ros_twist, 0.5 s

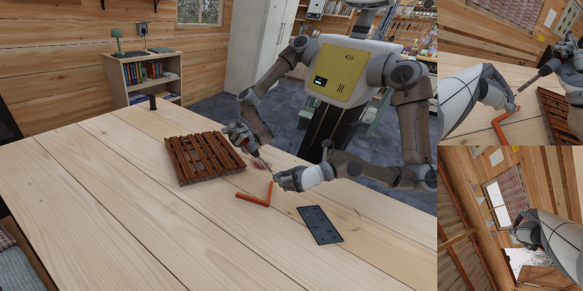R 698 84 324, 4 50 86, 100 -1 -5, 0, tips 25 81 121, 25 87 105, 6 48 80, -12 41 75. L 626 190 137, 33 -76 -56, -94 -32 -12, 0, tips 19 -45 122, 20 -56 123, 7 -48 69, -11 -46 61. Base. Camera 1104 475 605, -50 -65 -57, -83 55 9

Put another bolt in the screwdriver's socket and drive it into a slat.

right_twist: {linear: {x: 0.000, y: 0.000, z: 0.000}, angular: {x: 0.00, y: 0.00, z: 0.00}}
right_gripper: {position: 0.000}
right_thumb: {thumb_x: 0.000, thumb_y: 0.000, thumb_z: 0.000}
right_index: {index_x: 0.000, index_y: 0.000, index_z: 0.000}
right_middle: {middle_x: 0.000, middle_y: 0.000, middle_z: 0.000}
right_ring: {ring_x: 0.000, ring_y: 0.000, ring_z: 0.000}
left_twist: {linear: {x: 0.002, y: 0.000, z: 0.007}, angular: {x: 0.02, y: 0.00, z: 0.00}}
left_gripper: {position: 0.000}
left_thumb: {thumb_x: 0.000, thumb_y: -0.008, thumb_z: -0.004}
left_index: {index_x: -0.001, index_y: 0.006, index_z: -0.002}
left_middle: {middle_x: 0.000, middle_y: 0.000, middle_z: -0.002}
left_ring: {ring_x: 0.000, ring_y: -0.002, ring_z: 0.000}
cmd_vel: {linear: {x: 0.000, y: 0.000}, angular: {z: 0.000}}
